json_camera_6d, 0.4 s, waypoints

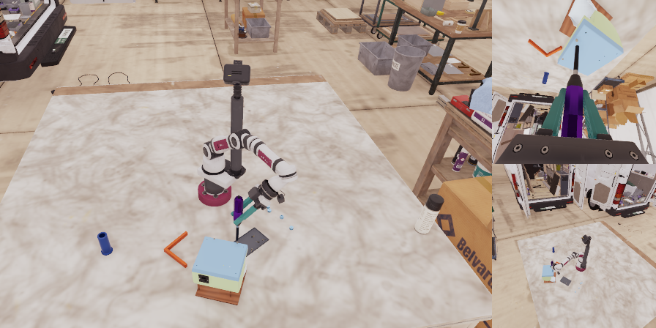R -35 188 1279, -71 64 28, 25 61 -75, 30. Camera 1292, 3 -78 -63
{"arm": {"position": [-0.035, 0.188, 1.279], "rotation": [0.654, 0.461, 0.600, 0.253, 0.614, -0.748], "gripper": 0.030}}

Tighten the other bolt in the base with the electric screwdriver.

{"arm": {"position": [-0.035, 0.187, 1.279], "rotation": [0.653, 0.462, 0.600, 0.253, 0.614, -0.748], "gripper": 0.000}}
